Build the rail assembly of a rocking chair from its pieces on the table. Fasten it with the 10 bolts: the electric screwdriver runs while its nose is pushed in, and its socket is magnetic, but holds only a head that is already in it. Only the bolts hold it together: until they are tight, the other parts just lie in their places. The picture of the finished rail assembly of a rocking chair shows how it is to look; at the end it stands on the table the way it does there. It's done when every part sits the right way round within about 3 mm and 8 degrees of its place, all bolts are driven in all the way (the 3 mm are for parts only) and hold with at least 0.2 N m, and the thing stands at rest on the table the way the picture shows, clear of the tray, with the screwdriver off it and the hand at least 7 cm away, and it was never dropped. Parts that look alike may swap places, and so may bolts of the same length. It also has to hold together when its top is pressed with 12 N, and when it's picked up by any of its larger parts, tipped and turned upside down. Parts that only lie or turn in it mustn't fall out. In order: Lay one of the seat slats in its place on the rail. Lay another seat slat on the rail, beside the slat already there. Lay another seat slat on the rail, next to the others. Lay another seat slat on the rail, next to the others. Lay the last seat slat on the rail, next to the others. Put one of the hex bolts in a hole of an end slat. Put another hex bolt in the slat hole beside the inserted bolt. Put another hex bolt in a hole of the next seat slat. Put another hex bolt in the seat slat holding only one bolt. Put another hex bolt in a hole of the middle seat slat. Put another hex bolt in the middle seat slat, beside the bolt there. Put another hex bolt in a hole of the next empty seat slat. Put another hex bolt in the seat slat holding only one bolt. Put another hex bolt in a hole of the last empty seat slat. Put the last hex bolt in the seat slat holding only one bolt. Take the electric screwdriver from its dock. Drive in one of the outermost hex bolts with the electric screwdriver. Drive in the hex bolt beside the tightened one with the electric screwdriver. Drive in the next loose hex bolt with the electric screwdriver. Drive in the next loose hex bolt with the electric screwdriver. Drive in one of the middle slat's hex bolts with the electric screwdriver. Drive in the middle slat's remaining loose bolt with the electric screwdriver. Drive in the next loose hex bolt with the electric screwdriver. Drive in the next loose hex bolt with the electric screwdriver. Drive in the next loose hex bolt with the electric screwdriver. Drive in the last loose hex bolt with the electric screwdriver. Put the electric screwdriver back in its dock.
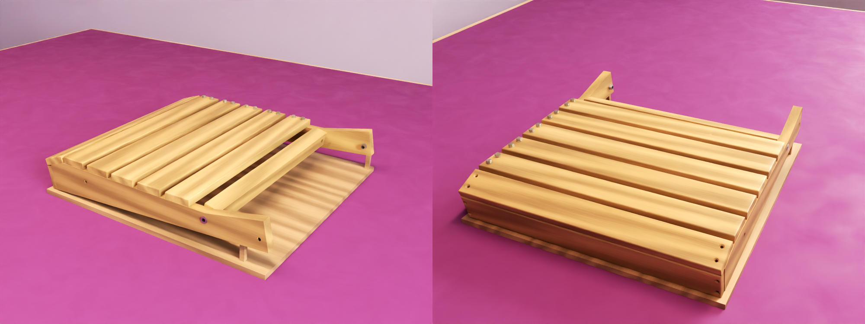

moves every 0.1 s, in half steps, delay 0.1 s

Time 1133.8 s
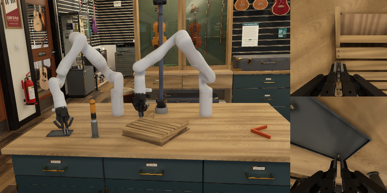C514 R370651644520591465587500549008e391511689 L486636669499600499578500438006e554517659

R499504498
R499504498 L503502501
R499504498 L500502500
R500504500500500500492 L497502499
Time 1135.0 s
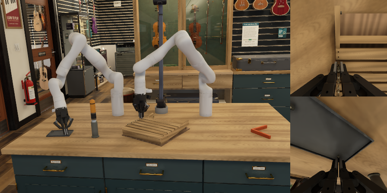C514 R370652644520591465587500549002e390511689 L486637669499600499578500438006e554517658

hold
hold
hold
hold
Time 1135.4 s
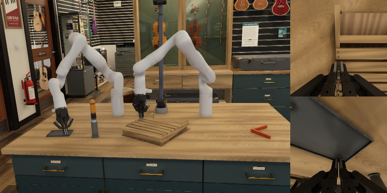C514 R370652644520591465587500549002e390511689 L486637669499600499578500438006e554517658

hold
hold
hold
hold
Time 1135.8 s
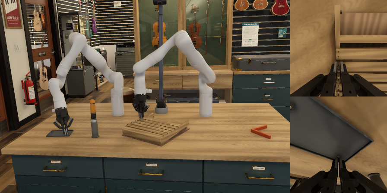C514 R370652644520591465587500549002e390511689 L486637669499600499578500438006e554517658

hold
hold
hold
hold
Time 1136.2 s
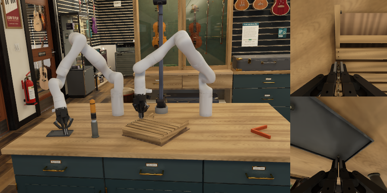C514 R370652644520591465587500549002e390511689 L486637669499600499578500438006e554517658

hold
hold
hold
hold
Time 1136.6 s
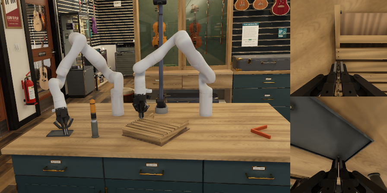C514 R370652644520591465587500549002e390511689 L486637669499600499578500438006e554517658

hold
hold
hold
hold
